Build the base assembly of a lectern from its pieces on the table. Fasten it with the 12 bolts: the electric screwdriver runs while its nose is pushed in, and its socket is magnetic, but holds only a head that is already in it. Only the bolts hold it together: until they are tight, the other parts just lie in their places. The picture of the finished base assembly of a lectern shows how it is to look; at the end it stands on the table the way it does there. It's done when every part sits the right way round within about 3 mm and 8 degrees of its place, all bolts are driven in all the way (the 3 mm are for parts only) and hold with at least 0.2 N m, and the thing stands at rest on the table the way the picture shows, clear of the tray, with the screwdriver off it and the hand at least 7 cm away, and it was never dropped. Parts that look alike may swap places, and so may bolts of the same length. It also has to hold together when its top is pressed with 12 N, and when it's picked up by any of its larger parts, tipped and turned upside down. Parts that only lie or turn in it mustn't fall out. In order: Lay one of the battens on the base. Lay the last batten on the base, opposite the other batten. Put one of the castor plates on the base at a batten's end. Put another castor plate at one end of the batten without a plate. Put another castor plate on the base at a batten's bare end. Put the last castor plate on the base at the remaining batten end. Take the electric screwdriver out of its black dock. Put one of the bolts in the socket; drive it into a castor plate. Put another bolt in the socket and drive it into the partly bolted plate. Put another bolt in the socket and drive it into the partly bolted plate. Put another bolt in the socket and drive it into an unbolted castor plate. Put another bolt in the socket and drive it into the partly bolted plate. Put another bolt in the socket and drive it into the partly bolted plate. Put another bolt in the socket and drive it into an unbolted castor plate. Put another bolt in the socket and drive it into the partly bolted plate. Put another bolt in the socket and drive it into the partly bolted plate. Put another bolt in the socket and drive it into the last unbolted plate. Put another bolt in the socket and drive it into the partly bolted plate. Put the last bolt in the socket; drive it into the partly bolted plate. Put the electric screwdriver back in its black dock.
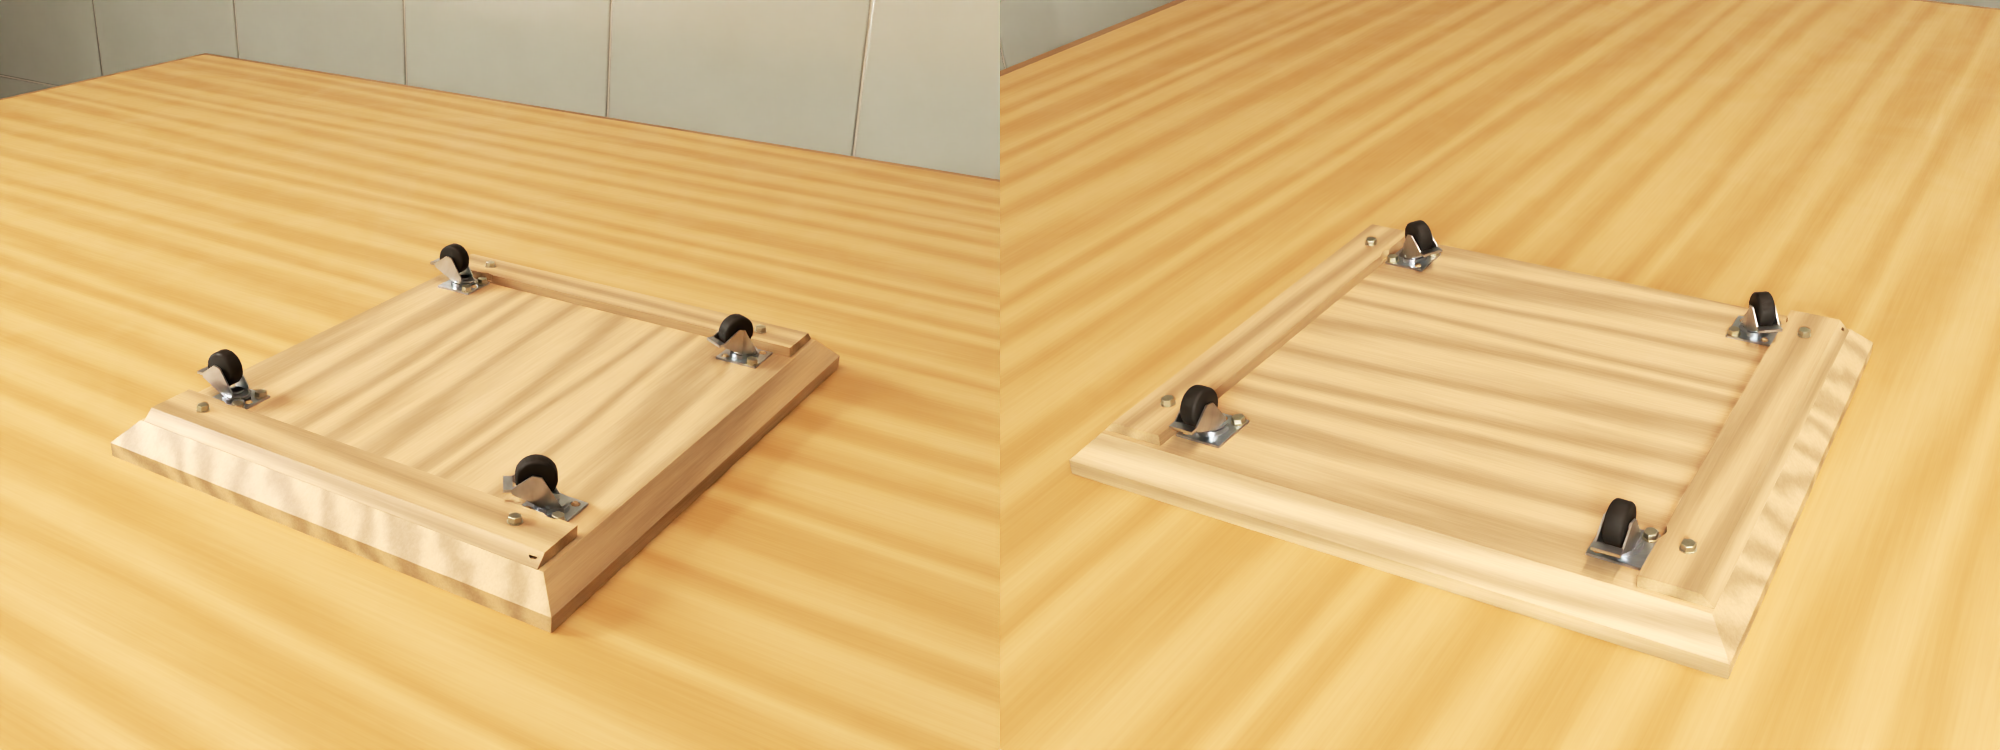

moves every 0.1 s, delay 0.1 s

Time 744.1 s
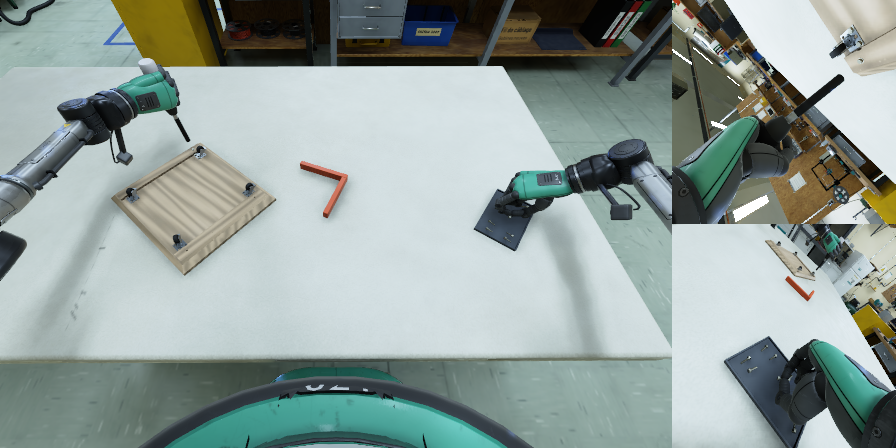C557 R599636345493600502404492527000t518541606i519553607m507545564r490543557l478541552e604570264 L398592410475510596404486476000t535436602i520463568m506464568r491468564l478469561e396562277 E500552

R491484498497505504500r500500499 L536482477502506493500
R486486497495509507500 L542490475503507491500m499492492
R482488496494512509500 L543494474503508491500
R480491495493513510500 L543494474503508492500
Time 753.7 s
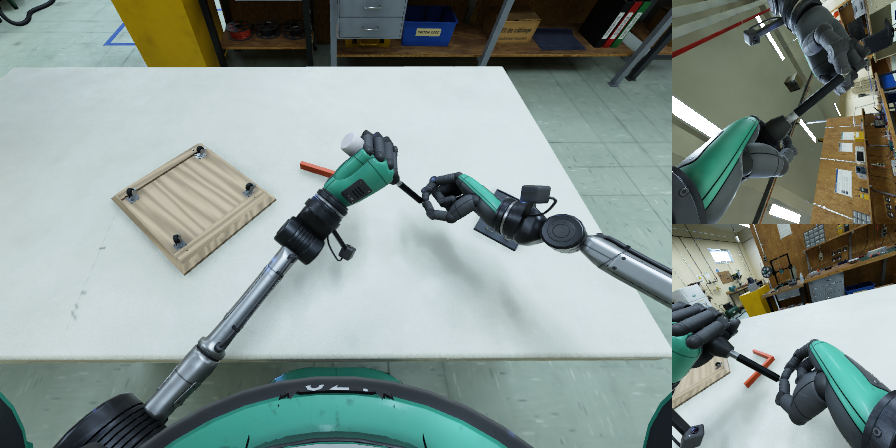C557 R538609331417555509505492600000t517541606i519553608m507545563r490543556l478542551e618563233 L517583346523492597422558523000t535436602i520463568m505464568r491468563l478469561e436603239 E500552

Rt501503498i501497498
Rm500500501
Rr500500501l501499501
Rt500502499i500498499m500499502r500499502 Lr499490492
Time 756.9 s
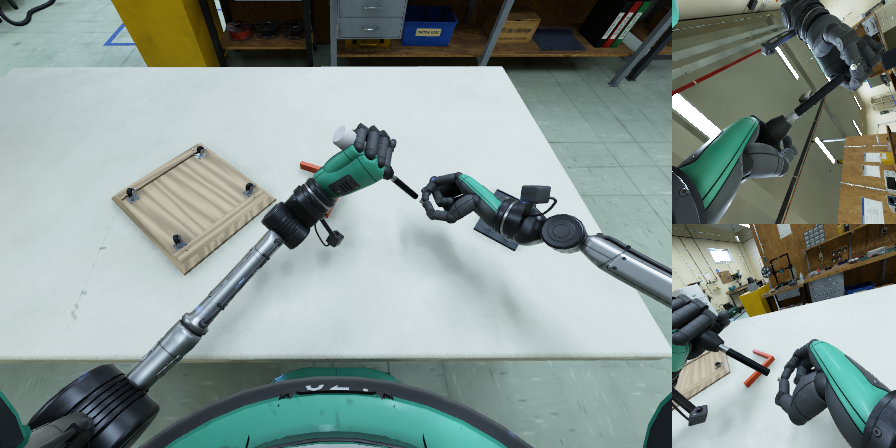C557 R538609331417555509505492600000t518540606i519553608m506543568r490542560l478541555e618563233 L516577346536478591427553542000t535436602i520463568m506464568r491468563l478469561e429600246 E500552

L496495500
L493492500
L492491500
L493491500
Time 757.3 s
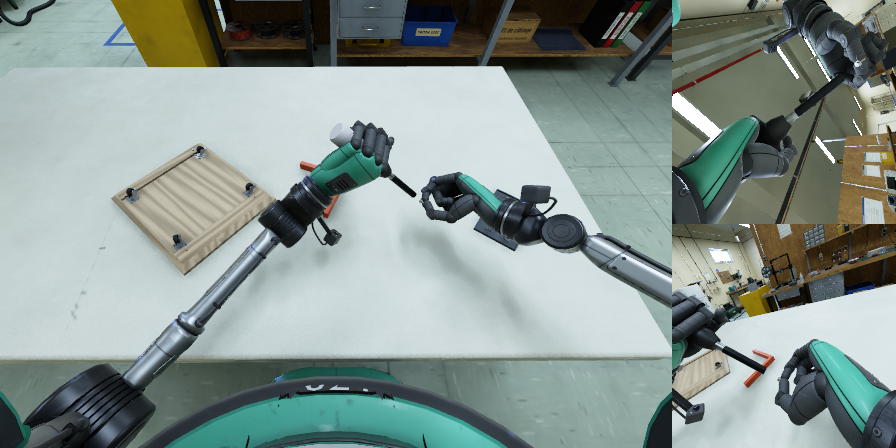C557 R538609331417555509505492600000t518540606i519553608m506543568r490542560l478541555e618563233 L514575346536478591427553542000t535436602i520463568m506464568r491468563l478469561e426600246 E500552

L496495500
hold
hold
L500499499
Li501491489
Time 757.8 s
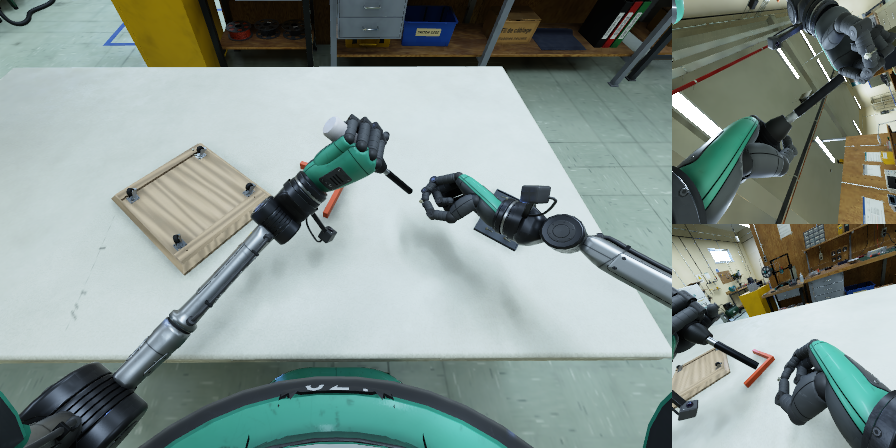C557 R538609331417555509505492600000t518540606i519553608m506543568r490542560l478541555e618563233 L513574346536478591427553542000t535436602i520463568m506464568r491468563l478469561e425600246 E500552

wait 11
Lm499491493
hold
hold
hold
hold
hold
hold
Lm500492492
R503501501501499498500t500502499
R510504503502496494500
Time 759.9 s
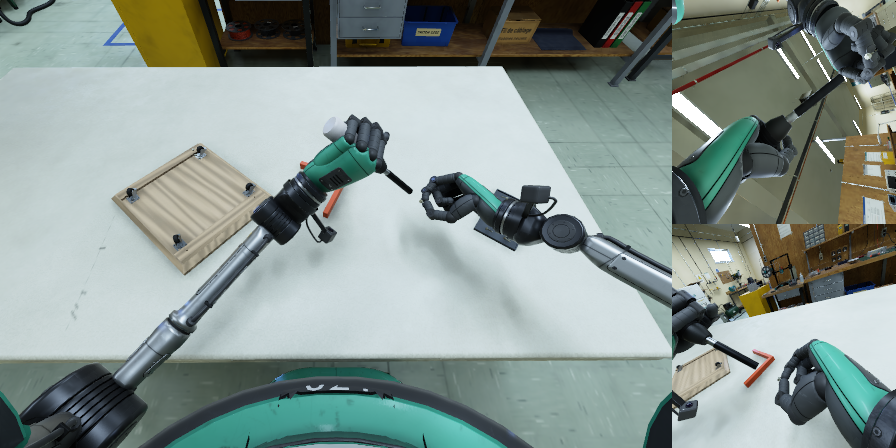C557 R539609332417556508505492600000t518540606i519553608m506543568r490542560l478541555e618563233 L513574346536478591427553542000t535436602i520463568m505464568r491468563l478469561e425600246 E500552

R519507505504492490500
R528510506506488486500 Li500491488
R533512506507486484500
R535513507508485483500
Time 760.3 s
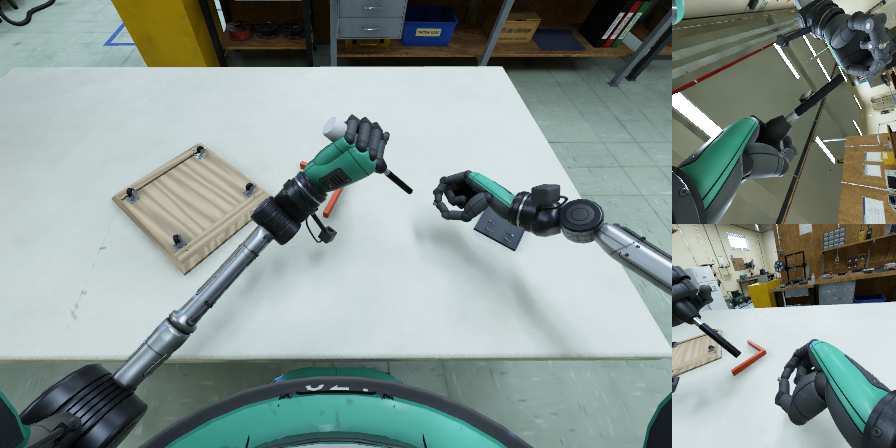C557 R550614334429570501486485598000t518540606i519553608m506543568r490542560l478541555e617567233 L513574346536478591427553542000t535436602i520463568m505464568r491468563l478469561e425600246 E500552

R535513507508485482500
R535511508508486482500
R534511508508486482500
R535512507508485482500
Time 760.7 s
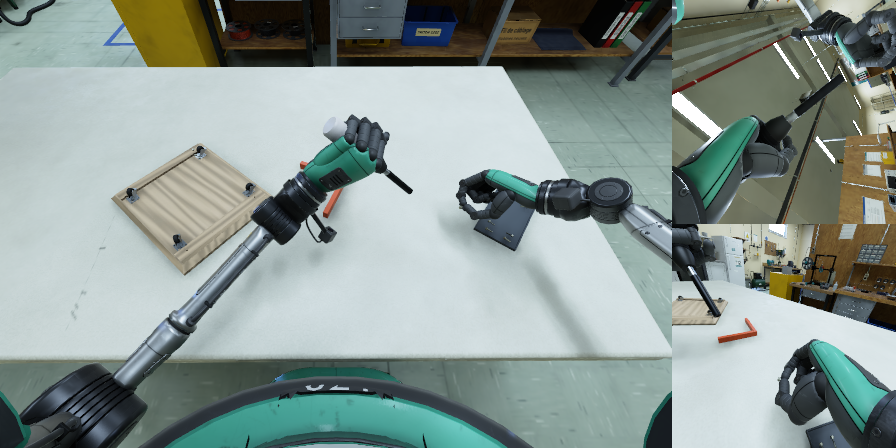C557 R566620337450586497461480590000t518540606i519553608m506543568r490542560l478541555e616568237 L513574346536478591427553542000t535436602i520463568m505464568r491468563l478469561e425600246 E500552

R535513507507485481500
R534514507507486482500
R533513506508486482500
R533513505508485482500
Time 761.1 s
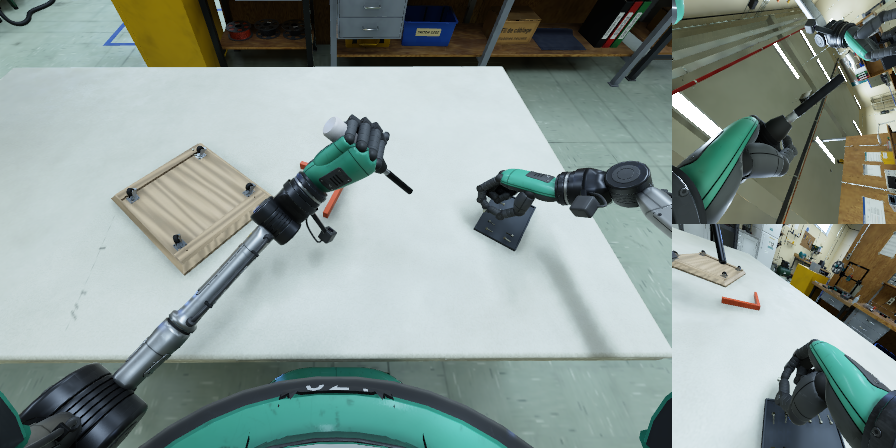C557 R582627340475597499437485577000t518540606i519553608m506543568r490542560l478541555e615568242 L513574346536478591427553542000t535436602i520463568m505464568r491468563l478469561e425600246 E500552

R530513504507487484500
R523515504506490488500 Li501492488
R515517503504494492500
R507516501501497496500
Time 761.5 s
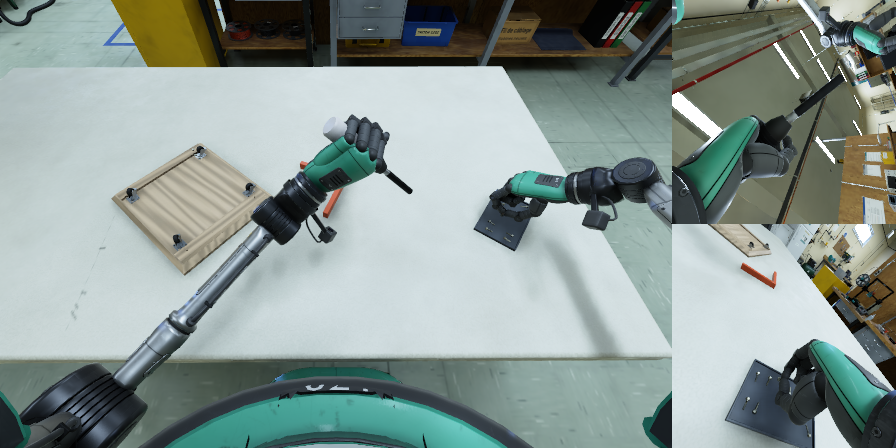C557 R593634342493600505424491565000t518540606i519553608m506543568r490542560l478541555e613569245 L513574346536478591427553542000t535436602i520463568m505464568r491468563l478469561e425600246 E500552

R502514501
R500511502
R501508502
R502506502501501499500
